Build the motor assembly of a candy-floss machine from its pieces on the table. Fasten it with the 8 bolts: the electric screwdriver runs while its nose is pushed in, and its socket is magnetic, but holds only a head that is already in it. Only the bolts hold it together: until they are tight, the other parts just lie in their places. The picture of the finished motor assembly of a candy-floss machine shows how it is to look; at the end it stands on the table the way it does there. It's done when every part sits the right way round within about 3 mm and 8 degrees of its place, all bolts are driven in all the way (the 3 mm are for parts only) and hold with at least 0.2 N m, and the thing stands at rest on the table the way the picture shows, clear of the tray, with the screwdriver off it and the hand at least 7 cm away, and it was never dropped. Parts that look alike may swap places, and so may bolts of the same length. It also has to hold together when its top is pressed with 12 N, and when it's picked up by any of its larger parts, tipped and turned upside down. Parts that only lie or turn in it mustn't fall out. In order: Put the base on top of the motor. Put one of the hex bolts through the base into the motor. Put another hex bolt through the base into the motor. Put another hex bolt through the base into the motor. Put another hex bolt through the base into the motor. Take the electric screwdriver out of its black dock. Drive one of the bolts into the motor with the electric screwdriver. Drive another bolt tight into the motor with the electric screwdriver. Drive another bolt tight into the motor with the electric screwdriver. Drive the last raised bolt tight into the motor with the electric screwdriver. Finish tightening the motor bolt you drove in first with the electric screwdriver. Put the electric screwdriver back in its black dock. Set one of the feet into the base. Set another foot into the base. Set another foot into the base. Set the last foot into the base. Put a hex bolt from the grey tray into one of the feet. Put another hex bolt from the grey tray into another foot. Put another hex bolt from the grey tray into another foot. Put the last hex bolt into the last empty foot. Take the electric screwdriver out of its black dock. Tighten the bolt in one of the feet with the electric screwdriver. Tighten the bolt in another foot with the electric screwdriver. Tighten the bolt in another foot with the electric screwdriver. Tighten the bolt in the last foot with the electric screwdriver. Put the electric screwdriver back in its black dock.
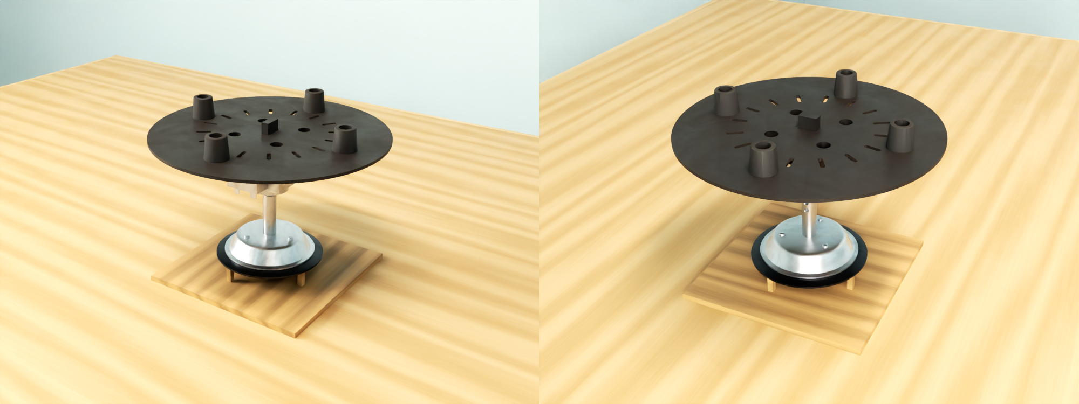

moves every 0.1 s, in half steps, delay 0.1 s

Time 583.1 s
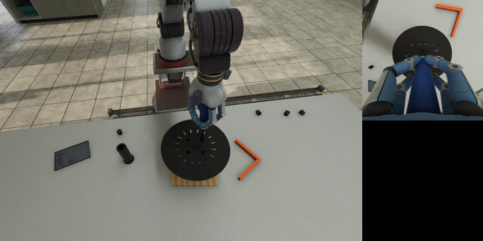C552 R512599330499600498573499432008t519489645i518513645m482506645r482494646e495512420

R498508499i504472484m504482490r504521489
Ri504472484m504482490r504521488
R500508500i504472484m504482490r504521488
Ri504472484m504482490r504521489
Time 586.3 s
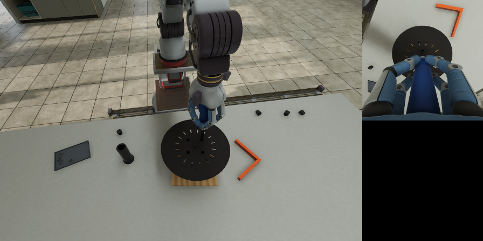C552 R512600329499600498573499432008t519489645i518513645m482506645r482494646e495512420

Ri504472484m504482491r504521489
Ri504472484m504482491r504521489
Ri504472484m504482490r504521489
Ri504472484m504482490r504521488
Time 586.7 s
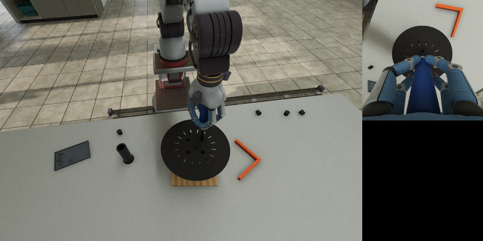C552 R512600329499600498573499432008t519489645i518513645m482506645r482494646e495512420

Ri504472484m504482490r504521488
Ri504472484m504482490r504521488
Ri504472484m504482491r504521489
Ri504472484m504482491r504521489
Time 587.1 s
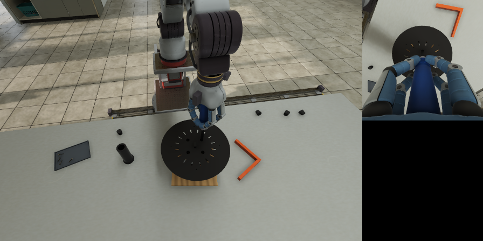C552 R512600329499600498573499432008t519489645i518513645m482506645r482494646e495512420

Ri504472484m504482491r504521489
Ri504472484m504482490r504521488
Ri504472484m504482490r504521488
Ri504472484m504482490r504521488
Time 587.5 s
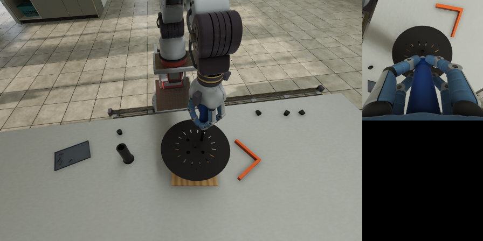C552 R512600329499600498573499432008t519489645i518513645m482506645r482494646e495512420

Ri504472484m504482491r504521489
Ri504472484m504482491r504521489
Ri504472484m504482490r504521488
Ri504472484m504482490r504521488
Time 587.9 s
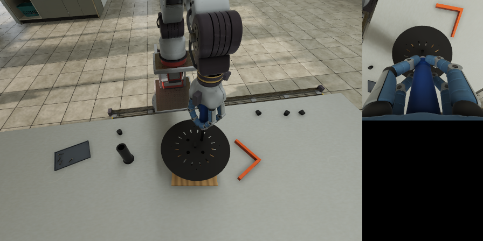C552 R512600329499600498573499432008t519489645i518513645m482506645r482494646e495512420

Ri504472484m504482490r504521488
Ri504472484m504482491r504521489
Ri504472484m504482491r504521489
Ri504472484m504482490r504521488
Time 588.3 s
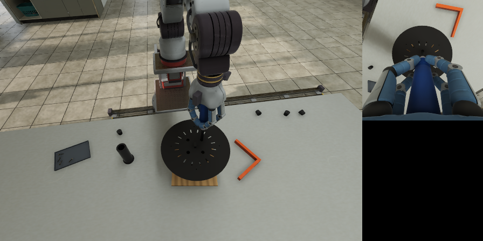C552 R512600329499600498573499432008t519489645i518513645m482506645r482494646e495512420

Ri504472484m504482490r504521488
Ri504472484m504482490r504521488
Ri504472484m504482490r504521488
Ri504472484m504482491r504521489
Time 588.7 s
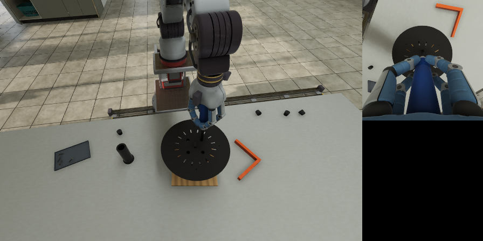C552 R512600329499600498573499432008t519489645i518513645m482506645r482494646e495512420

Ri504472484m504482491r504521489
Ri504472484m504482490r504521488
Ri504472484m504482490r504521488
Ri504472484m504482490r504521488
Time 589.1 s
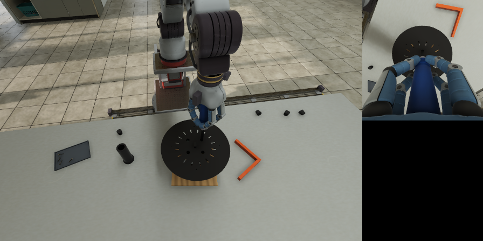C552 R512600329499600498573499432008t519489645i518513645m482506645r482494646e495512420

Ri504472484m504482490r504521488
Ri504472484m504482491r504521489
Ri504472484m504482491r504521489
Ri504472484m504482490r504521488
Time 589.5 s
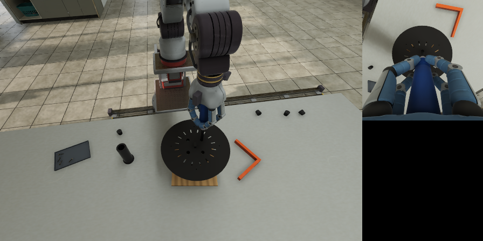C552 R512600329499600498573499432008t519489645i518513645m482506645r482494646e495512420

Ri504472484m504482490r504521488
Ri504472484m504482490r504521488
Ri504472484m504482490r504521488
Ri504472484m504482491r504521489
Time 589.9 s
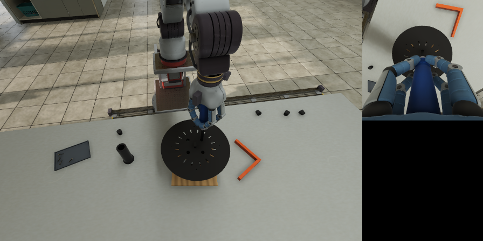C552 R512600329499600498573499432008t519489645i518513645m482506645r482494646e495512420

Ri504472484m504482491r504521489
Ri504472484m504482490r504521488
Ri504472484m504482490r504521488
Ri504472484m504482490r504521488
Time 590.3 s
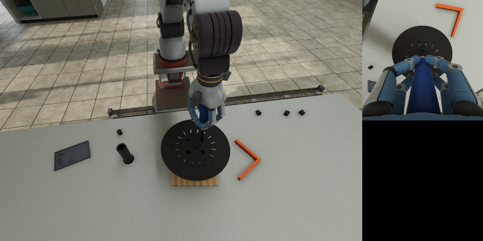C552 R512600329499600498573499432008t519489645i518513645m482506645r482494646e495512420

Ri504472484m504482490r504521488
Ri504472484m504482490r504521488
Ri504472484m504482491r504521489
Ri504472484m504482491r504521489
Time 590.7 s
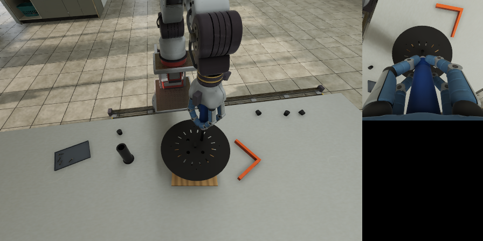C552 R512600329499600498573499432008t519489645i518513645m482506645r482494646e495512420

Ri504472484m504482490r504521488
Ri504472484m504482490r504521488
Ri504472484m504482490r504521488
Ri504472484m504482490r504521488
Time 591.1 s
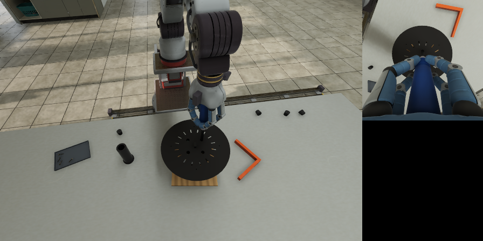C552 R512600329499600498573499432008t519489645i518513645m482506645r482494646e495512420

Ri504472484m504482490r504521488
Ri504472484m504482491r504521489
Ri504472484m504482491r504521489
Ri504472484m504482490r504521488
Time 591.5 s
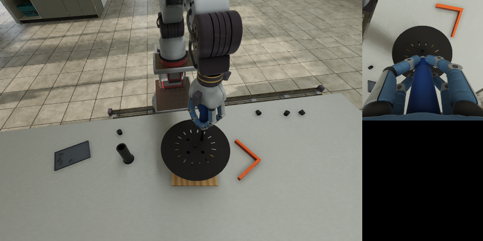C552 R512600329499600498573499432008t519489645i518513645m482506645r482494646e495512420

Ri504472484m504482490r504521488
Ri504472484m504482490r504521488
Ri504472484m504482490r504521488
Ri504472484m504482490r504521488
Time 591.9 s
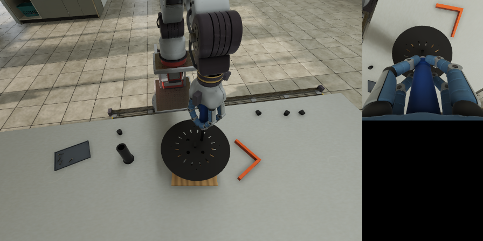C552 R512600329499600498573499432008t519489645i518513645m482506645r482494646e495512420

Ri504472484m504482491r504521489
Ri504472484m504482491r504521489
Ri504472484m504482490r504521488
Ri504472484m504482490r504521488
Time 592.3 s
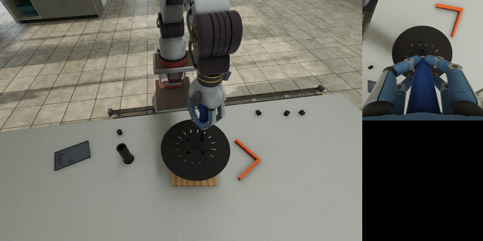C552 R512600329499600498573499432008t519489645i518513645m482506645r482494646e495512420

Ri504472484m504482490r504521488
Ri504472484m504482490r504521488
Ri504472484m504482490r504521488
Ri504472484m504482490r504521488
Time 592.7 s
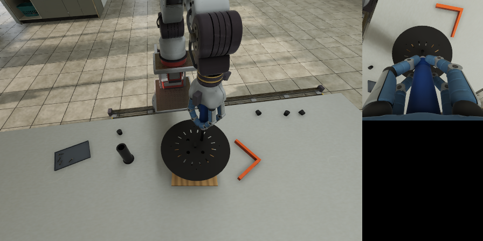C552 R512600329499600498573499432008t519489645i518513645m482506645r482494646e495512420

Ri504472484m504482491r504521489
Ri504472484m504482491r504521489
Ri504472484m504482490r504521488
Ri504472484m504482490r504521488
